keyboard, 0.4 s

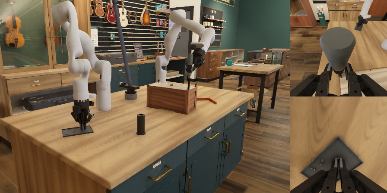R -320 436 1112, 0 100 0, 94 0 -34, 3. L 279 167 1397, -49 64 -59, -77 1 64, 30. Camera 464, 0 24 97, 100 -1 0

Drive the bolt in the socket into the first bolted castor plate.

L> f1 x30
